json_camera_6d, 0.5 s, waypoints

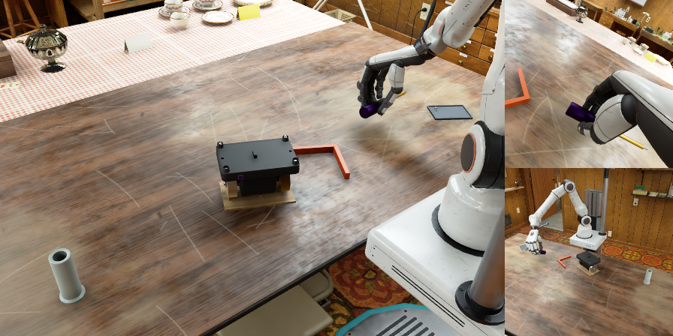R 344 -178 1397, -18 88 44, -72 -43 54, 28, tips 21 40 177, 30 89 178, 6 89 178, -18 87 173, -39 86 155. Camera 766, 0 -80 -60
{"arm": {"position": [0.344, -0.178, 1.397], "rotation": [-0.665, 0.221, -0.713, -0.724, -0.426, 0.543], "gripper": 0.028, "thumb": [0.021, 0.040, 0.177], "index": [0.030, 0.089, 0.178], "middle": [0.006, 0.089, 0.178], "ring": [-0.018, 0.087, 0.173], "little": [-0.039, 0.086, 0.155]}}

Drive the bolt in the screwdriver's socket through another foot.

{"arm": {"position": [0.293, -0.191, 1.305], "rotation": [-0.594, -0.014, -0.805, -0.705, -0.472, 0.529], "gripper": 0.013, "thumb": [0.021, 0.075, 0.165], "index": [0.029, 0.069, 0.171], "middle": [0.006, 0.080, 0.174], "ring": [-0.017, 0.080, 0.170], "little": [-0.039, 0.086, 0.155]}}
